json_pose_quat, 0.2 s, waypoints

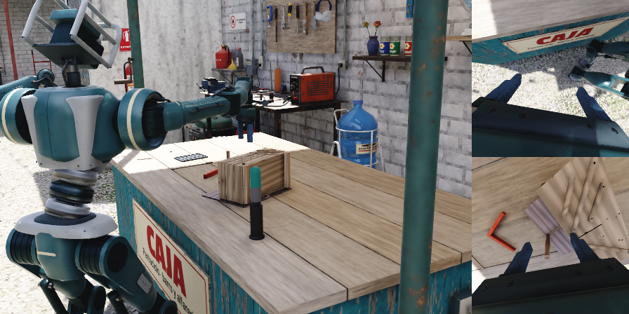R 622 -328 207, -1 0 -100, -73 -68 1, 75. L 392 324 273, 12 -33 -94, -94 -34 0, 109. Base. Camera -1184 -928 599, 91 33 -24, 33 -94 -3
{"right": {"position": [0.622, -0.328, 0.207], "rotation": [0.002, 0.917, -0.398, -0.005], "gripper": 0.075}, "left": {"position": [0.392, 0.324, 0.273], "rotation": [0.101, 0.806, -0.565, 0.144], "gripper": 0.109}, "base": [0.000, 0.000, 0.000]}

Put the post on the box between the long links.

{"right": {"position": [0.628, -0.315, 0.208], "rotation": [-0.002, 0.928, -0.374, 0.000]}, "left": {"position": [0.392, 0.323, 0.273]}}
